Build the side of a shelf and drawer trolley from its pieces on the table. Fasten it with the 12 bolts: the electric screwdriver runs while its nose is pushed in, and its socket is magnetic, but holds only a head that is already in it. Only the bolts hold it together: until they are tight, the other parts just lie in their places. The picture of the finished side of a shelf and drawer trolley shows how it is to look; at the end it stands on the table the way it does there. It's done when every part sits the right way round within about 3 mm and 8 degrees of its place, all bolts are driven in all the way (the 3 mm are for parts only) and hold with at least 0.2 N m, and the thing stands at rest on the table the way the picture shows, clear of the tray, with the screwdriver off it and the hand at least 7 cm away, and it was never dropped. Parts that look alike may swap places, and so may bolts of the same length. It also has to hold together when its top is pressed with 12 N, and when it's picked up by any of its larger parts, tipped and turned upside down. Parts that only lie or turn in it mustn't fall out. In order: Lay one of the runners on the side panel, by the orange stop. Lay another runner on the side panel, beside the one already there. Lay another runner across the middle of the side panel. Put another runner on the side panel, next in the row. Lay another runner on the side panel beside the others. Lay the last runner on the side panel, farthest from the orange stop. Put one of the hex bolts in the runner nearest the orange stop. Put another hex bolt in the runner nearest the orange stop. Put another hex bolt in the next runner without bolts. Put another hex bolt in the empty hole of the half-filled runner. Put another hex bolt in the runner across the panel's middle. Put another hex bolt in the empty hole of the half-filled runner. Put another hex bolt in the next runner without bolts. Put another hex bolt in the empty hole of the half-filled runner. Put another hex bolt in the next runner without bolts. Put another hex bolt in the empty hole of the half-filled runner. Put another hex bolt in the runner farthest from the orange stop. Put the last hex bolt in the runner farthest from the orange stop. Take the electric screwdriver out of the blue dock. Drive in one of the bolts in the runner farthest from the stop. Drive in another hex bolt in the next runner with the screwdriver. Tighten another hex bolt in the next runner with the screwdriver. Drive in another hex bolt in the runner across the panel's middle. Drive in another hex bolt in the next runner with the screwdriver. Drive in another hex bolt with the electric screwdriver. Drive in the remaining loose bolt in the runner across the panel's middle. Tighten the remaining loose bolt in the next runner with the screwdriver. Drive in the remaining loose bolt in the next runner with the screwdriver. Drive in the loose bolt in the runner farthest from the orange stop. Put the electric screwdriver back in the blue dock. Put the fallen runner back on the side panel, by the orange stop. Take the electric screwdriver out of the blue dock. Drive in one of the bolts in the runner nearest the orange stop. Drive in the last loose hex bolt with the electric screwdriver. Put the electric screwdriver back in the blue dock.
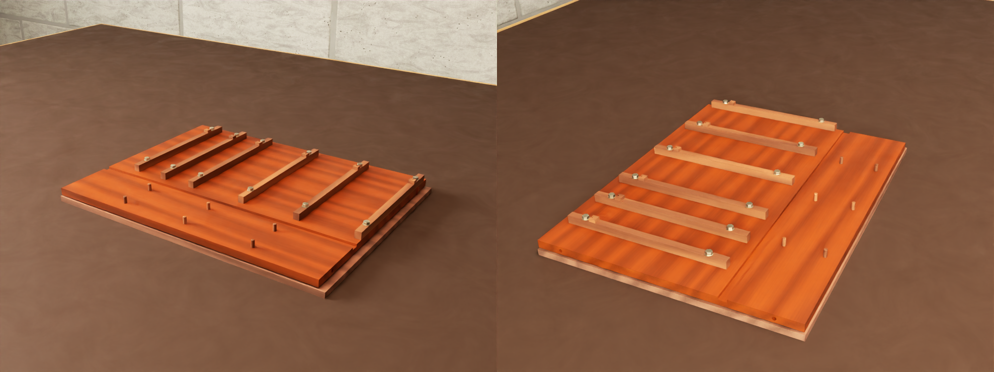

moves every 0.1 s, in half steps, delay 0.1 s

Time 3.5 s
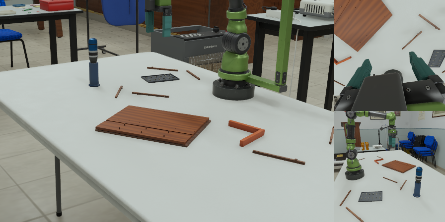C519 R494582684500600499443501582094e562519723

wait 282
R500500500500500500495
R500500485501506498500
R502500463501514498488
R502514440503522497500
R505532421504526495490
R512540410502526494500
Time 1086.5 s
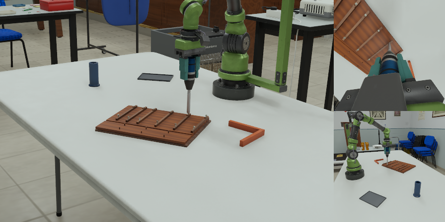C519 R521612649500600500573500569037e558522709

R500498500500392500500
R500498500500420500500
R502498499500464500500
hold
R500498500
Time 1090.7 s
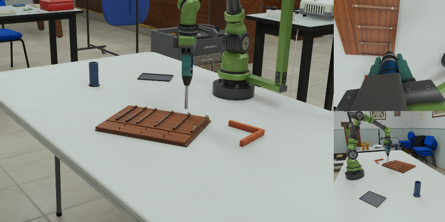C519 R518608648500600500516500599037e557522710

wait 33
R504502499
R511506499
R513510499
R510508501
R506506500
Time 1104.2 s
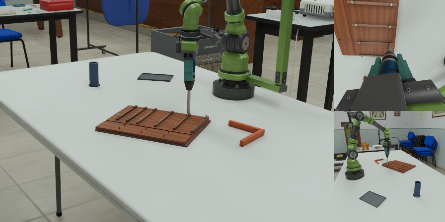C519 R521612648500600499517501599037e557522709

hold
hold
hold
hold
hold
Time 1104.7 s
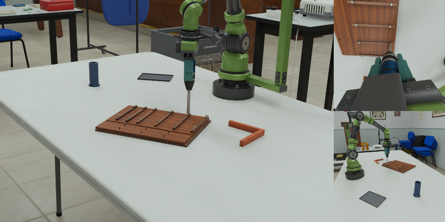C519 R521612648500600499516501599037e557522709

hold
hold
hold
hold
hold
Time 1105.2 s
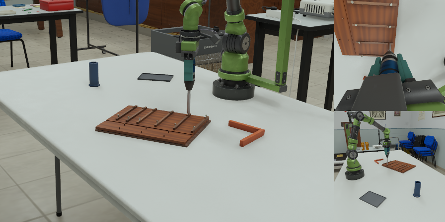C519 R521612648500600499516501599037e557522709

hold
hold
R500500500
R502502501
R502506501
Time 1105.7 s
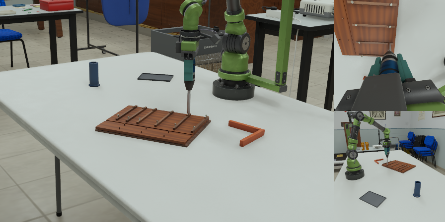C519 R521612648500600499517501599037e557522709

R500508500
R501508498
hold
hold
R500506500
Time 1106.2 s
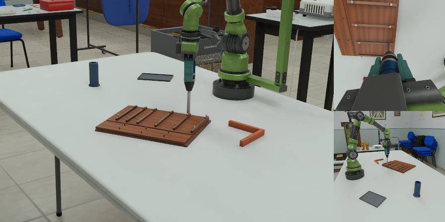C519 R521613648500600500516500599037e557522709

hold
hold
hold
hold
hold
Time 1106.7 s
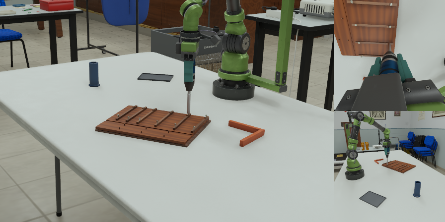C519 R521613648500600500516500599037e557522709

hold
R500506500
hold
hold
hold
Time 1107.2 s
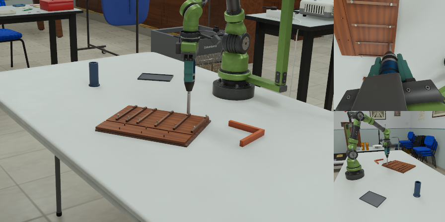C519 R521613648500600500516500599037e557522709

R499500502
R499496502
R499494502
hold
R500496500
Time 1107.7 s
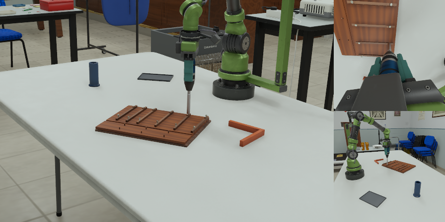C519 R521613648500600499516501599037e557522709

hold
hold
hold
hold
hold
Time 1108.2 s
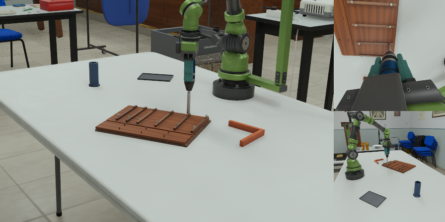C519 R521613648500600499516501599037e557522709

hold
hold
hold
hold
hold
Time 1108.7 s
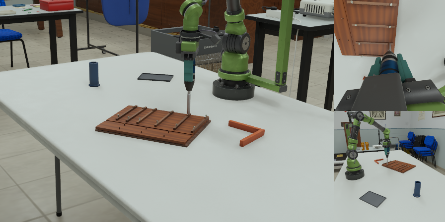C519 R521613648500600499516501599037e557522709

hold
hold
hold
hold
hold
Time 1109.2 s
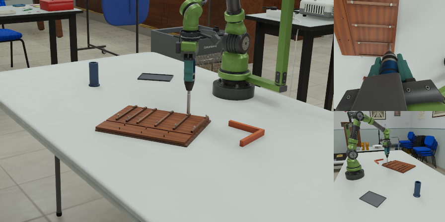C519 R521613648500600499516501599037e557522709

hold
hold
hold
hold
hold
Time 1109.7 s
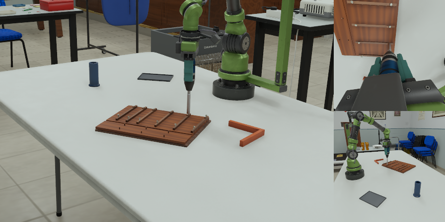C519 R521613648500600499516501599037e557522709

hold
hold
hold
hold
hold
hold
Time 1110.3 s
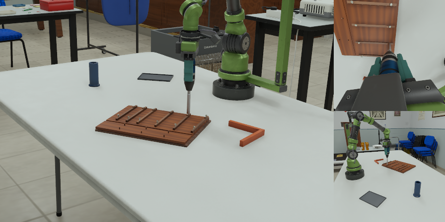C519 R521613648500600499516501599037e557522709

hold
hold
hold
hold
hold
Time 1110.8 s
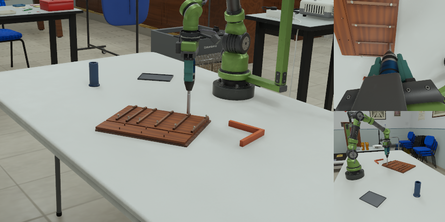C519 R521613648500600499516501599037e557522709

hold
hold
hold
hold
hold
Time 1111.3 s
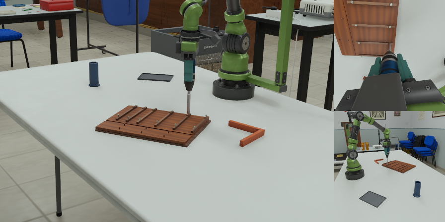C519 R521613648500600499516501599037e557522709

hold
hold
hold
hold
hold
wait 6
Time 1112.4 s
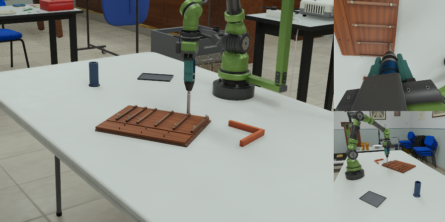C519 R521613648500600499516501599037e557522709

hold
hold
hold
hold
hold
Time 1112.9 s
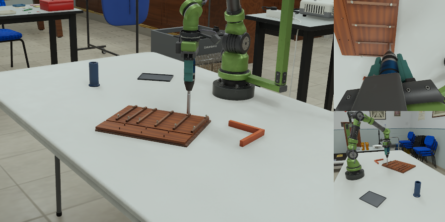C519 R521613648500600499516501599037e557522709

hold
R500502500
R500506500
R500510500
R500510500
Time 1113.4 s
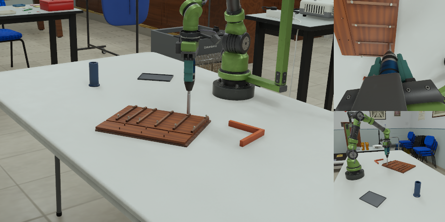C519 R521613648500600499517501599037e557522709

hold
hold
R500508500
hold
R500508500
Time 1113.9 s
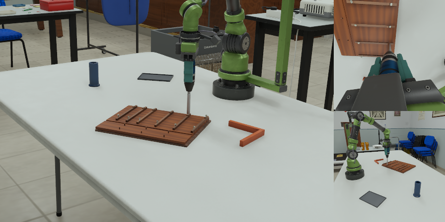C519 R521614648500600500516500599037e557522708

R500508500
hold
R500508500
hold
hold
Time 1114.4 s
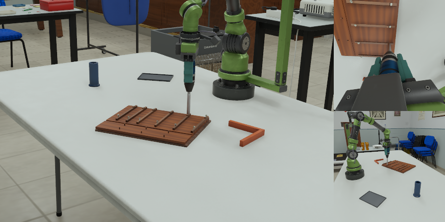C519 R521614648500600500516500599037e557522708

hold
R502508501
hold
hold
R500508500
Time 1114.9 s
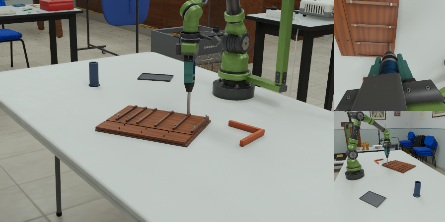C519 R521614648500600500517500599037e557522708

hold
hold
hold
R501508498
hold
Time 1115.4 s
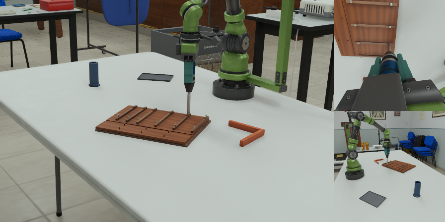C519 R521614648500600500516500599037e557522708

hold
hold
hold
R500508500
hold
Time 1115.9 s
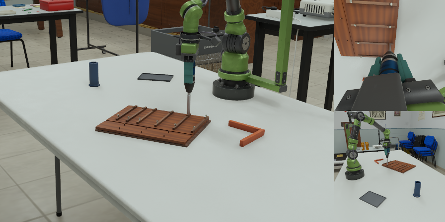C519 R521614648500600500516500599037e556522708

hold
hold
hold
hold
hold
